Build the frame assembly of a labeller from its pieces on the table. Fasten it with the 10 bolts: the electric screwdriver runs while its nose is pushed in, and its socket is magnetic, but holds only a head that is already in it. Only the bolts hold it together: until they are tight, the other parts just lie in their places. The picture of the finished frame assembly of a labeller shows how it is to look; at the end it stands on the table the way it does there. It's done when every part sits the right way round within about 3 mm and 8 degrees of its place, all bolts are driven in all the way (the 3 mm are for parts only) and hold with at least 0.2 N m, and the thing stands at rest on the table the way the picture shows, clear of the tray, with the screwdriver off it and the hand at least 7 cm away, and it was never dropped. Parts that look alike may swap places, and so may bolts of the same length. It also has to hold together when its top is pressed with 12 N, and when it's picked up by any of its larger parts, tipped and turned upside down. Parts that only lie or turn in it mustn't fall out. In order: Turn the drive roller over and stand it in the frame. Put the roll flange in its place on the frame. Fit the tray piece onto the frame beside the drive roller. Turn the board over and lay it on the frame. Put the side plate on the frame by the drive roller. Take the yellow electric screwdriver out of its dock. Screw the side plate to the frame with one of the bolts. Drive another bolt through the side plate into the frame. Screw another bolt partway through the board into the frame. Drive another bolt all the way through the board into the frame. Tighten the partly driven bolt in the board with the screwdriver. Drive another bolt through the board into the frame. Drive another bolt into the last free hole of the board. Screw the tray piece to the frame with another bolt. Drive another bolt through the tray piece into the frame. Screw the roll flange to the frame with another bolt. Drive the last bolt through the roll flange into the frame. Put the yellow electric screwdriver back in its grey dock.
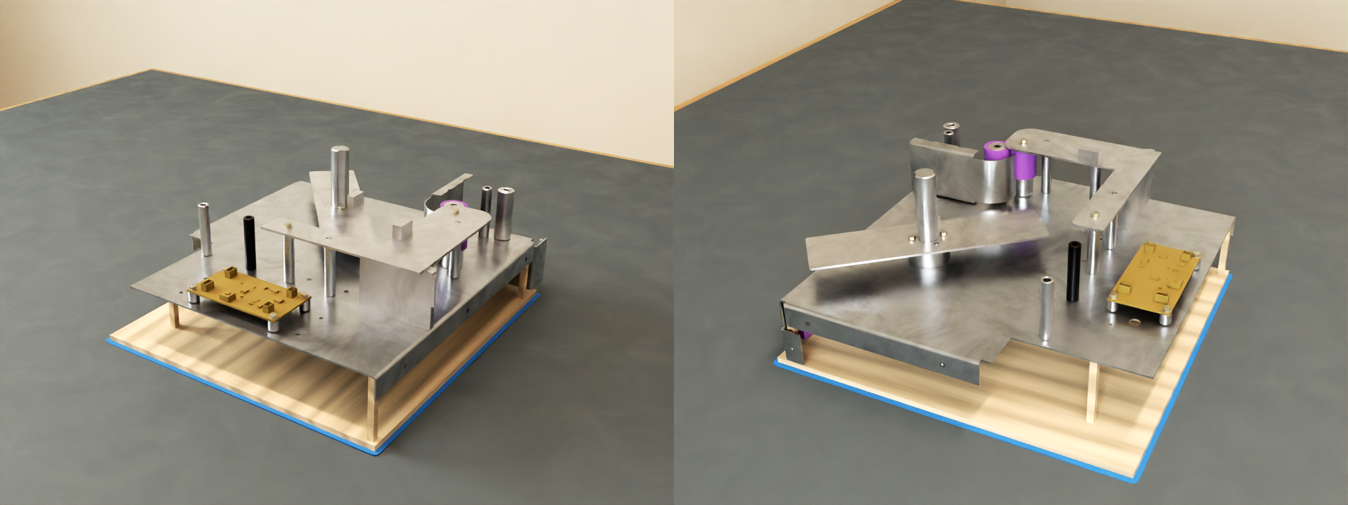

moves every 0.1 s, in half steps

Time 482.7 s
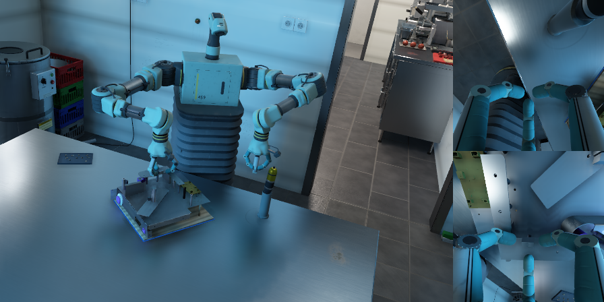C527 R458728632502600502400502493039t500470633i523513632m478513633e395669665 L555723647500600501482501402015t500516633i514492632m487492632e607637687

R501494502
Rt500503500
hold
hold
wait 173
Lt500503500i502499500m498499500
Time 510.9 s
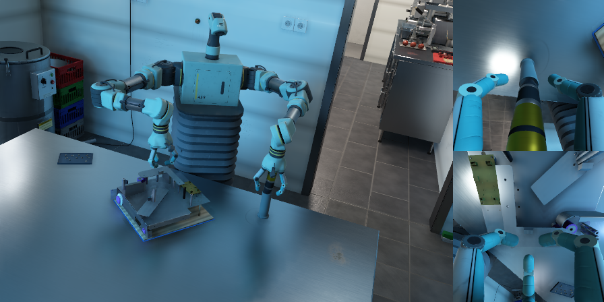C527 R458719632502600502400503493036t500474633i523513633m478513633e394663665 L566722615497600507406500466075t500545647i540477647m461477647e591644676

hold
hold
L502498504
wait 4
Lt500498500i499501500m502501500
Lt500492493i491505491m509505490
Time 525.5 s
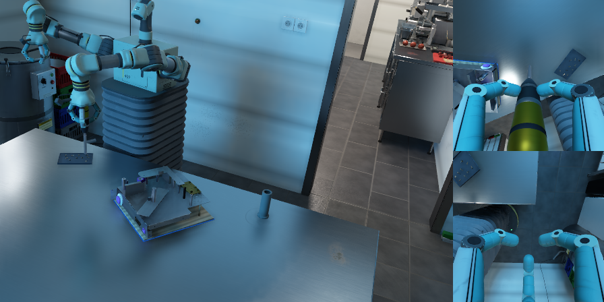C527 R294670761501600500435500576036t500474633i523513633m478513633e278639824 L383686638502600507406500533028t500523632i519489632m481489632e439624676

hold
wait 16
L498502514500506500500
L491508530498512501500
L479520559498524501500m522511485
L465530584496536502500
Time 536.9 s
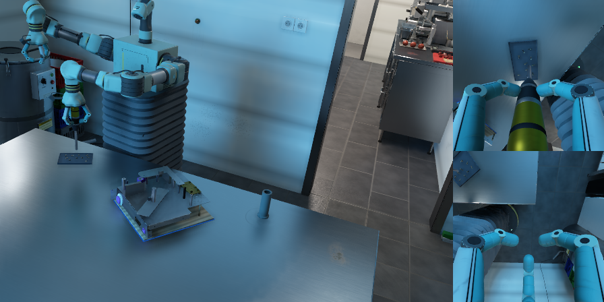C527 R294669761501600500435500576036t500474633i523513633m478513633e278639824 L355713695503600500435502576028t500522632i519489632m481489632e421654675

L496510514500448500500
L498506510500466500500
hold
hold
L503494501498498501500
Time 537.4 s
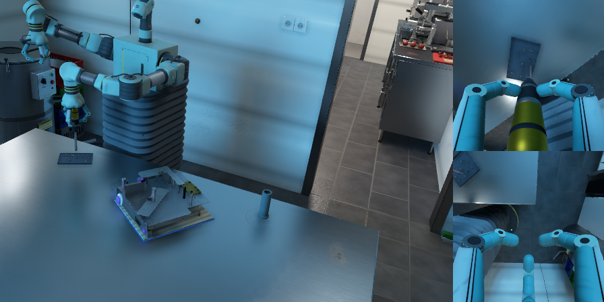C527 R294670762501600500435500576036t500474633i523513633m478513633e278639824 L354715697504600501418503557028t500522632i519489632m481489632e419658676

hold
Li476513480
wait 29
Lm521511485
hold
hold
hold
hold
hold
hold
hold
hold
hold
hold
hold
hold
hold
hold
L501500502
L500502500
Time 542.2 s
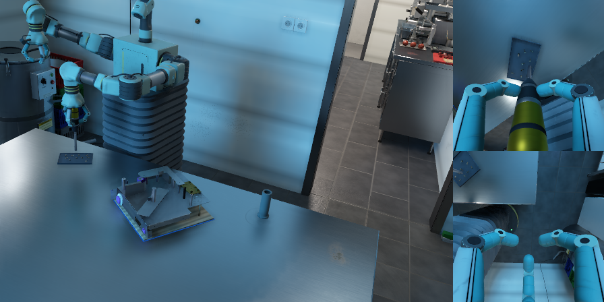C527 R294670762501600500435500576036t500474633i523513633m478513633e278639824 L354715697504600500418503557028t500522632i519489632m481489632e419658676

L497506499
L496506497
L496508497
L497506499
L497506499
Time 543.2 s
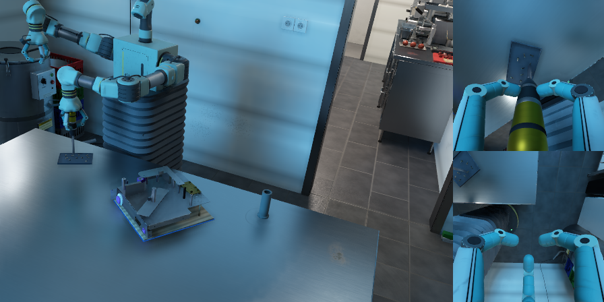C527 R294670762501600500435500576036t500474633i523513633m478513633e278639824 L352720696504600500418503557028t500522632i519489632m481489632e418660677

L503502501
L503502501
L503502501
L503502501
L503502501
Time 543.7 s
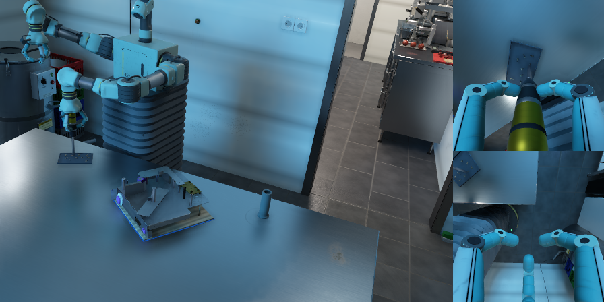C527 R294670762501600500435500576036t500474633i523513633m478513633e278639824 L352721696504600500418503557028t500522632i519489632m481489632e418661677

L503502501
L503496501
hold
hold
hold
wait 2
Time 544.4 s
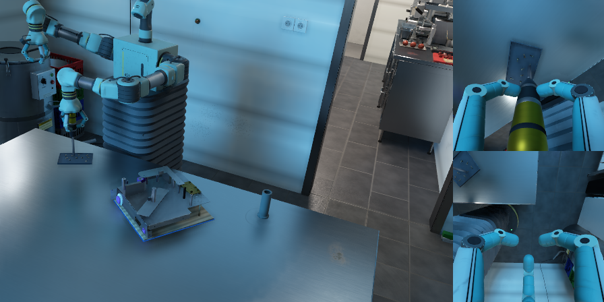C527 R294670762501600500435500576036t500474633i523513633m478513633e278639824 L352721696504600500418503557028t500522632i519489632m481489632e418661677

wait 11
Lm521510485
hold
hold
hold
hold
hold
hold
hold
hold
hold
hold
L504498503
L504498503500496500500
L503498501500494500500
L496498502
L488498502
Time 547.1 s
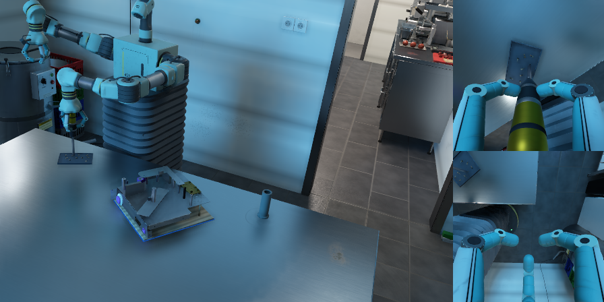C527 R294670762501600500435500576036t500474633i523513633m478513633e278639824 L351721696504600500416503555028t500522632i519489632m481489632e417661677

L476498506
L467498506
L461498507
L461498507
L467498506
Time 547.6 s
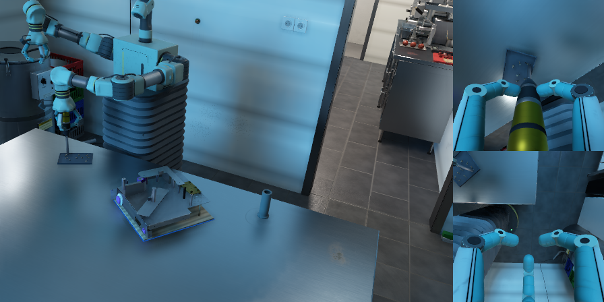C527 R294670762501600500435500576036t500474633i523513633m478513633e278639824 L343721697504600500417503555028t500522632i519489632m481489632e411661681

L478498505501504502500
L488498504501526502500
L497498504501548502500
L501498502501566502500
L502498504501574502500
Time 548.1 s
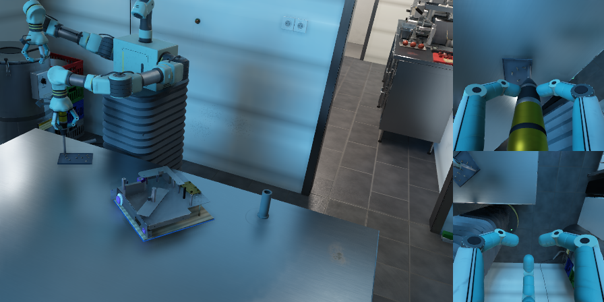C527 R294670762501600500435500576036t500474633i523513633m478513633e278639824 L341721697504600500430503572028t500522632i519489632m481489632e408659683

L503498501500574500500
L501498502500572500500e495492503
L497498504500564500500
L494498505500554500500
L492498506500542500500
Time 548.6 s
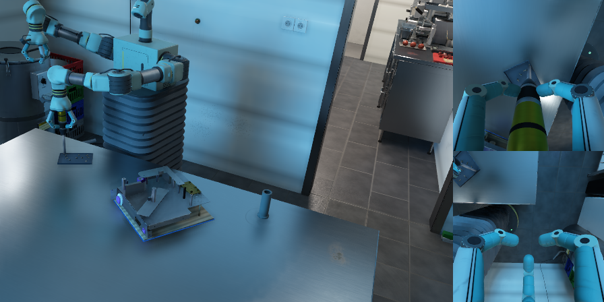C527 R294669761501600500435500576036t500474633i523513633m478513633e278638824 L340721698504600498473503596028t500522632i519489632m480489632e407656684

L489498506501532502500
L490498507501520502500
L492496506
L496496505501504502500
Li476514479
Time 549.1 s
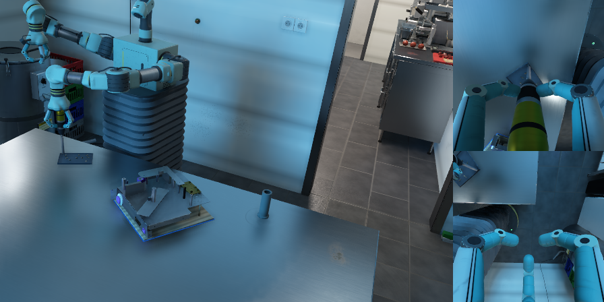C527 R294670761501600500435500576036t500474633i523513633m478513633e278639824 L338721698504600497488503599028t500522632i519489632m480489632e405655685

L502494504
L504490503
L505484502501494502500
L506482499501486502500
L510482497501468502500
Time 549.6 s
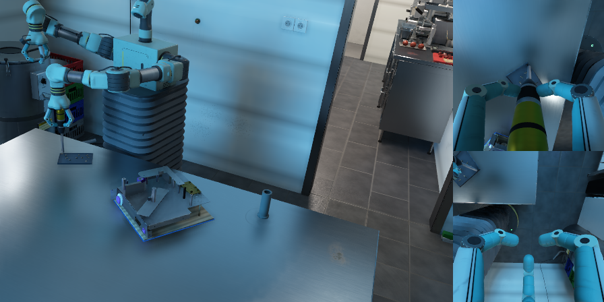C527 R294670762501600500435500576036t500474633i523513633m478513633e278638824 L338719699503600497484503599028t500522632i519489632m480489632e405654685

L512484496501452502500
L512488496501436502500
L512490496500428500500
L510492497500424500500e504520498
L510490497500424500500
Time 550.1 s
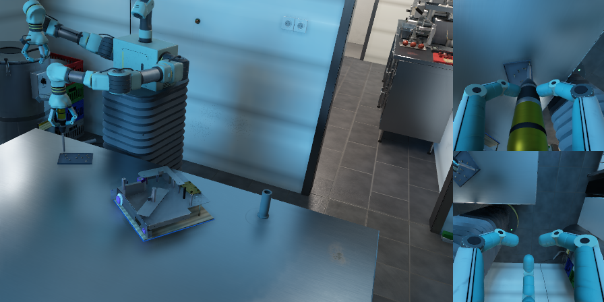C527 R294670762501600500435500576036t500474633i523513633m478513633e278639824 L340718698503600499440503580028t500522632i519489632m480489632e407655684

L512490498500422500500
L516488496501426502500
L529492494504436512500
L545498492507450526500
L570506488511470546500
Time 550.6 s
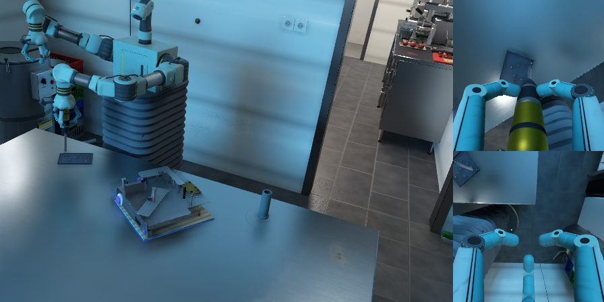C527 R294670762501600500435500576036t500474633i523513633m478513633e278639823 L345717697495600502411494544028t500522632i519489632m480489632e414661679

L589516485512484561500e683616436
L601528486513494572500
L600538488513498577500
L596548490513500577500
L587556490512502575500
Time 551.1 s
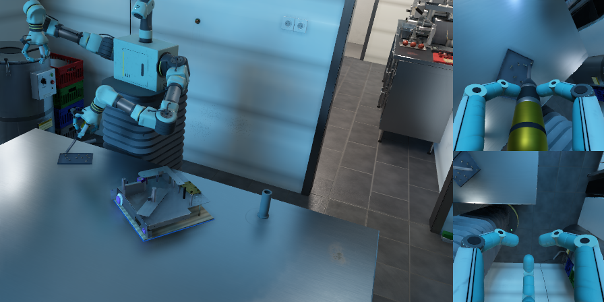C527 R295669761501600500435500576036t500474633i523513633m478513633e278639824 L361724694450586510422450538028t500522632i519489632m480489632e457689672

L580564489511500573500
L571568492509500570500
L555558494507500557500
L538540496504498543500
L519520497
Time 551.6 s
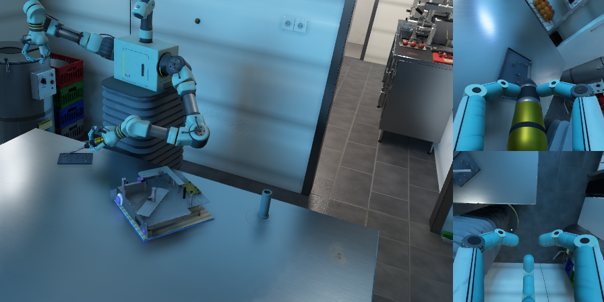C527 R295669762501600500435500576036t500474633i523513633m478513633e278639824 L374736692416552515455417533028t500522632i519489632m480489632e492710689

hold
L502500499500500504500
L501498502
hold
Lt500485489
hold
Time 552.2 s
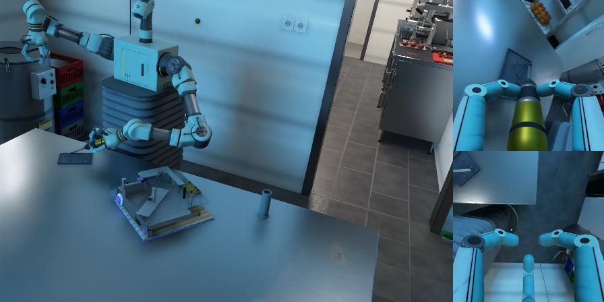C527 R294670761501600500435500576036t500474633i523513633m478513633e278639824 L374737692414549515457416533028t500522632i519489632m480489632e495711692

hold
hold
Lm522510485
hold
hold
hold
hold
hold
hold
hold
hold
hold
hold
hold
hold
hold
hold
Li476515479
hold
hold
Li476514479
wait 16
L501496502
L499498503
L497502504
L493506504
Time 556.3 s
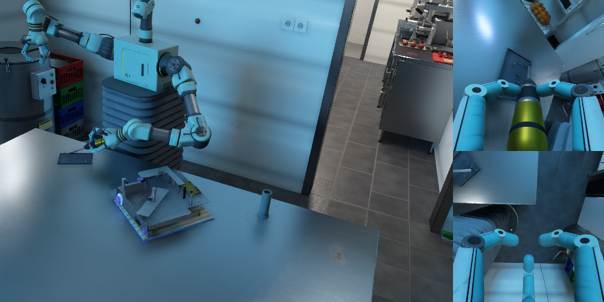C527 R294670761501600500435500576036t500474633i523513633m478513633e278639824 L374737692414549515457416533028t500522632i519489632m481489632e494711692

L493506504
L493504504
L494504505
L494502505
L493500508
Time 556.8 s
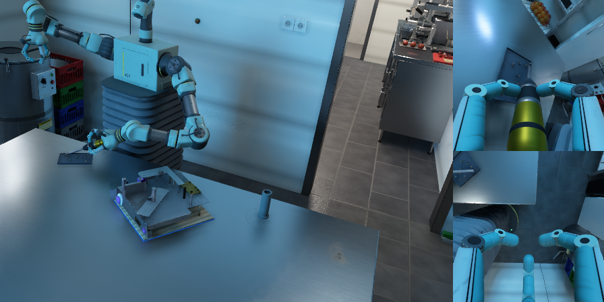C527 R294670761501600500435500576036t500474633i523513633m478513633e278639824 L372739693414549515457416533028t500522632i519489632m481489632e492713692

L495498507
L495498507
hold
L497498504
L499498503500500500500i476514480
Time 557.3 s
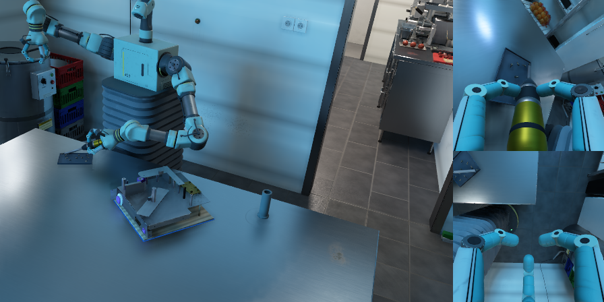C527 R294670761501600500435500576036t500474633i523513633m478513633e278639824 L370739694414549514457416533028t500522632i519489632m481489632e491714692

hold
hold
Lt500485490
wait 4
L501496502
L499496503
L498496501
L496496502m522510484
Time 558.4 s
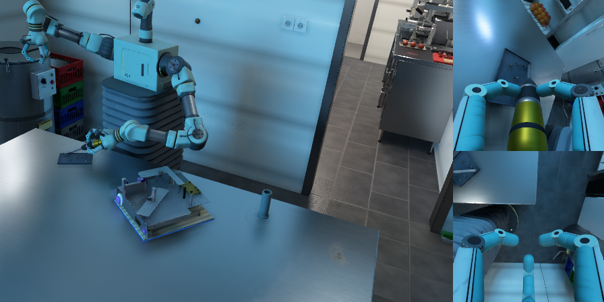C527 R294670761501600500435500576036t500474633i523513633m478513633e278639824 L370739694414549514457416533028t500522632i519489632m481489632e491714692

L496496502
L496496502
L496496500
hold
L496496502
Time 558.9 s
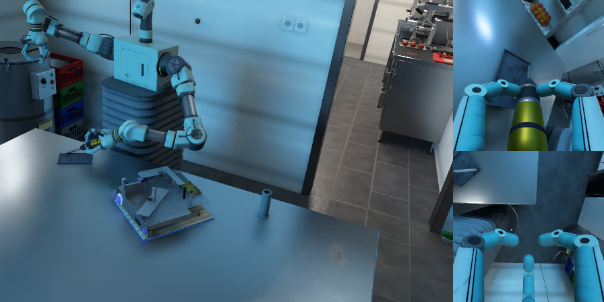C527 R294670761501600500435500576036t500474633i523513633m478513633e278639824 L369739693414549514457416533028t500522632i519489632m481489632e490715692

L496496502
hold
L498498501
L498498501
L496498500
L503496501
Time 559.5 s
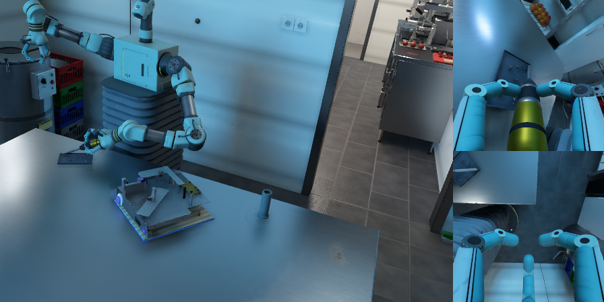C527 R295669761500600500435500576036t500474633i523513633m478513633e278639824 L368739693414549514457416533028t500522632i519489632m481489632e489715692

hold
hold
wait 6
L502498504
L499498503
L497498504496502500500
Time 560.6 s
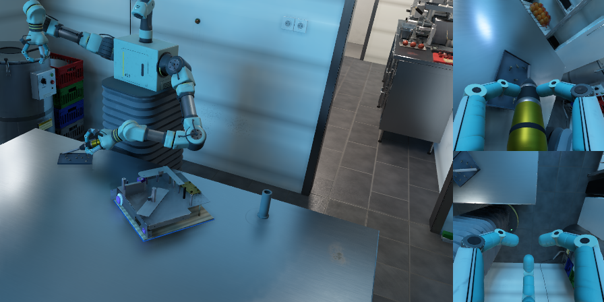C527 R294670761501600500435500576036t500474633i523513633m478513633e278639824 L368739693414549514457416533028t500522632i519489632m481489632e489715692

L497496504483510502500
L497498504471516504500
L499498503462522504500
L500498504458524506500
L502496504457524504500
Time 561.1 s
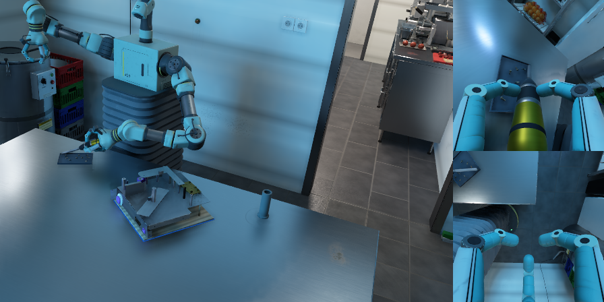C527 R294670761501600500435500576036t500474633i523513633m478513633e278639824 L368740693414549513463422550028t500522632i519489632m481489632e489713690

L502496504458524506500
L502496504458524506500
L502496504458524506500
L502496504457524504500
L502496504457524504500i477514481
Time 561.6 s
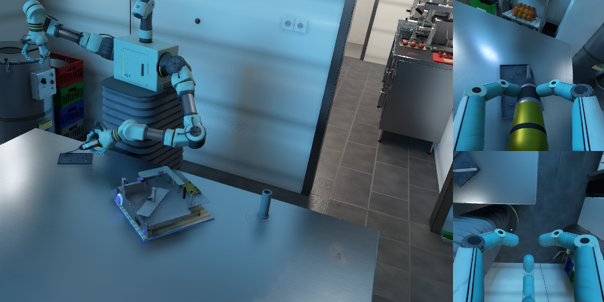C527 R294670761501600500435500576036t500474633i523513633m478513633e278639824 L368739694414549512478443579028t500522632i519489632m481489632e489710688

L502498504458524506500
L502498504458524506500
L502498504458524506500
L502496504457524504500
L502498504460524505500
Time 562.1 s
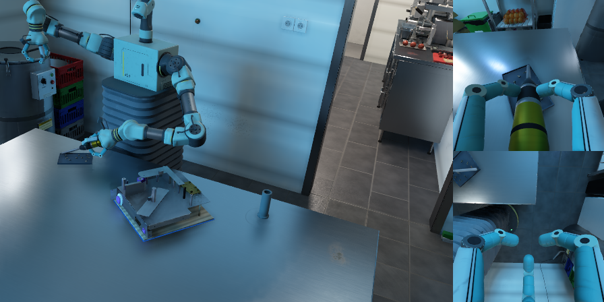C527 R294669761501600500435500576036t500474633i523513633m478513633e278639824 L368739694413549511493467594028t500522632i519489632m481489632e489707686

L502498504460524505500
L502498504460524505500
L502498504457524504500i477513482
L502498504457524504500
L502498504457524504500
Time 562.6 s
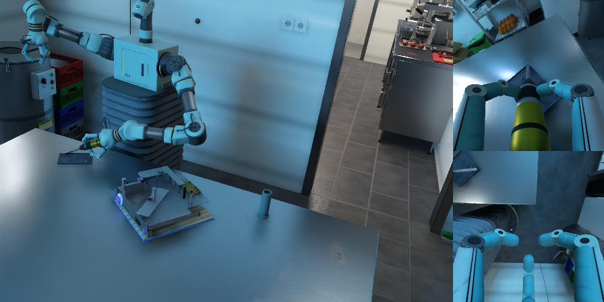C527 R294670761501600500435500576036t500474633i523513633m478513633e278639824 L368740694413548510512500599028t500522632i519489632m480489632e489703684

L500496504458524506500i476514481
L502496504462522504500
L504496503474516502500
L506496503
L510498502
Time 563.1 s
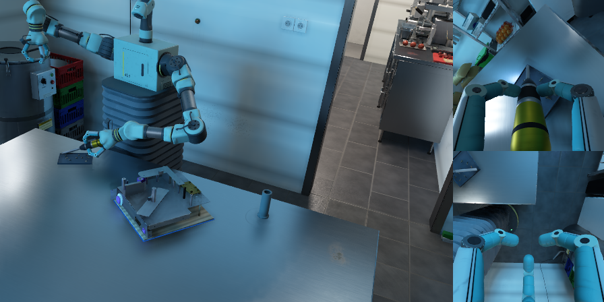C527 R294670761501600500435500576036t500474633i523513633m478513633e278639824 L368740694413548510524524594028t500522632i519489632m480489632e489701682

L514496502
L516494501
L516492501502500499500
L513488500504498498500
L513484500511494499500i476514480
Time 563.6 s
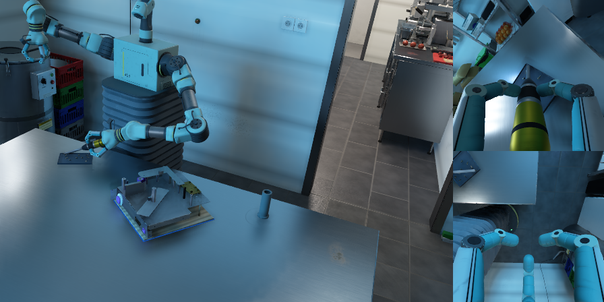C527 R294670761501600500435500576036t500474633i523513633m478513633e278639824 L371739694413548511524524594028t500522632i519489632m480489632e491699682

L511482499527486495500
L512486498544478493500
L510488497556470491500e507504505
L512490496563466492500
L512490496565464491500
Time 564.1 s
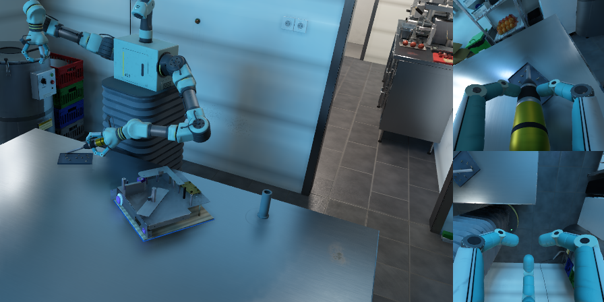C527 R294669761501600500435500576036t500474633i523513633m478513633e278639824 L373737693414549511509493599028t500522632i519489632m480489632e494699683

L512492496563466492500
L510494497554470492500
L508494498540478495500
L504494500523486497500
hold
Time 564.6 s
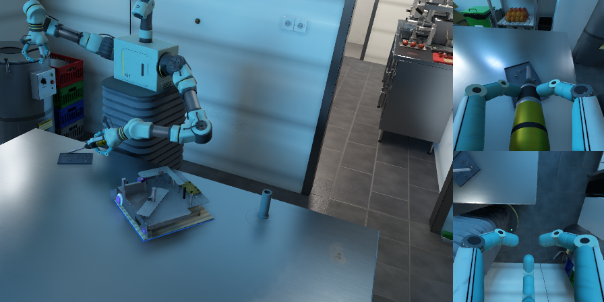C527 R294670761501600500435500576036t500474633i523513633m478513633e278639824 L374736692414549512490459591028t500522632i519489632m480489632e496702686

hold
hold
hold
Lm522509483
hold
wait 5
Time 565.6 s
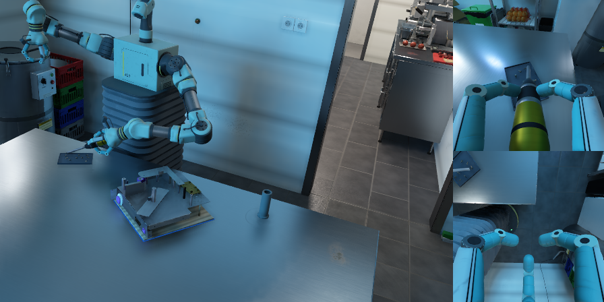C527 R294670761501600500435500576036t500474633i523513633m478513633e278639824 L374736692414549512488457589028t500522632i519489632m480489632e496702686

hold
hold
hold
hold
hold
Li476514481
hold
hold
Li476514480
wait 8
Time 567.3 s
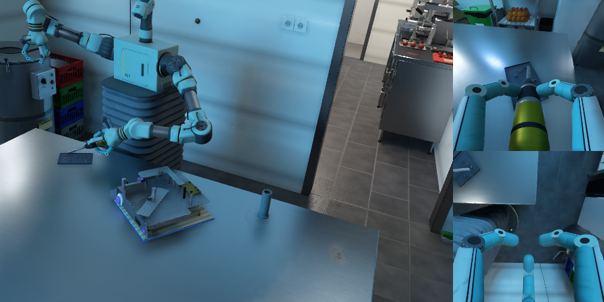C527 R294670761501600500435500576036t500474633i523513633m478513633e278639824 L374736692414549512488457589028t500522632i519489632m480489632e496702686

hold
hold
hold
hold
hold
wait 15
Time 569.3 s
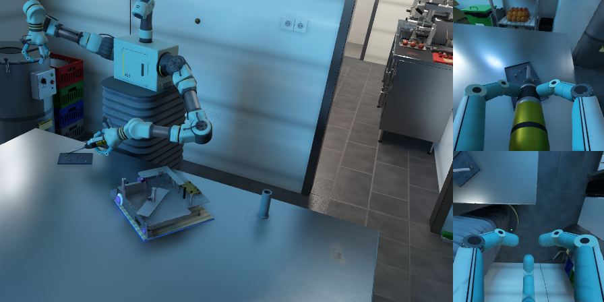C527 R294670761501600500435500576036t500474633i523513633m478513633e278639824 L374736692414549512488457589028t500522632i519489632m480489632e496702686

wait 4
Li476514481
hold
L501494502499500498500
L498484501499500494500i476514480
L496466500499500485500
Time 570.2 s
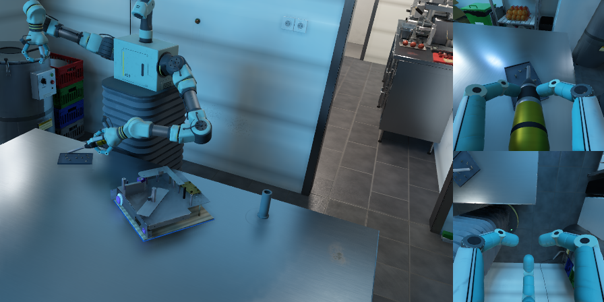C527 R294670761501600500435500576036t500474633i523513633m478513633e278639824 L374735692415551512487457590028t500522632i519489632m480489632e495702685

L503444492500498475500
L518428482503494467500
L545426465509490466500
L571432449515484468500
L589438437518482470500
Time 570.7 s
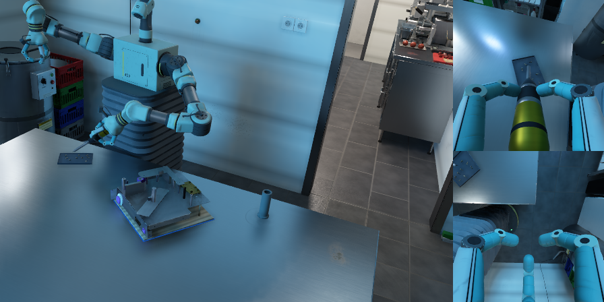C527 R294670761501600500435500576036t500474633i523513633m478513633e278639824 L381723685427568510472457586028t500522632i519489632m480489632e494689678

L598440433519480472500
L600442432519478472500
L600444432517476473500
L600442432517476473500
L599442430515474472500i476514481m522509483
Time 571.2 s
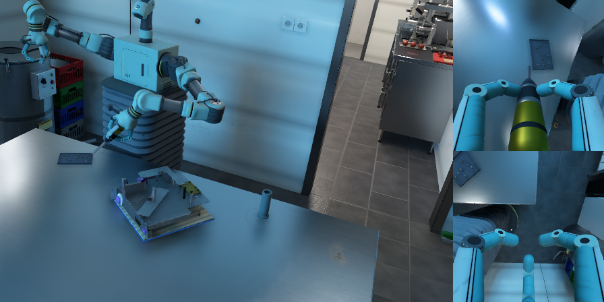C527 R295669761501600500435500576036t500474633i523513633m478513633e278639824 L400713672439579509452454575028t500522632i519489632m481489632e505674679

L599442430515474472500
L600444432515474472500
L600444432513474473500
L600444432513472473500
L599444430510472472500i476514480
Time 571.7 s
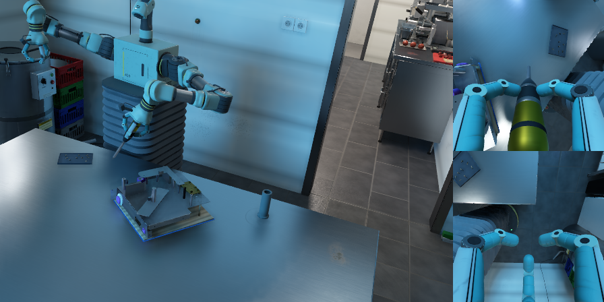C527 R295669761500600500435500576036t500474633i523513633m478513633e278639824 L424701656456589508428460557028t500522632i519489632m481489632e511663682

L599446430510470472500
L599446430507470471500m522510483
L599444430507470471500
L599446430506470472500
L601450429506470472500
